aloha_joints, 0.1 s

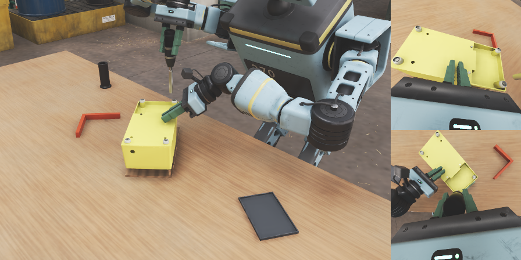R joints 141 44 -70 122 -81 102 -114, 444 -167 288, 35 7 -93, 22 -97 0, 32. L joints 112 20 -84 115 -143 61 57, 531 -87 126, 58 -58 -58, -71 -71 0, 8. Torso joints 306. Base. Camera 1160 668 656, -61 -61 -51, -71 70 0
[1.948, 0.357, -1.462, 1.999, -2.504, 1.067, 0.999, 0.07, 2.463, 0.775, -1.222, 2.129, -1.407, 1.783, -1.982, 0.29, 0.306, 0.000, 0.000, 0.000]

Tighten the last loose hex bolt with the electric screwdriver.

[1.947, 0.354, -1.469, 1.990, -2.493, 1.070, 0.994, 0.08, 2.459, 0.767, -1.217, 2.143, -1.397, 1.773, -1.970, 0.00, 0.306, 0.000, 0.000, 0.000]
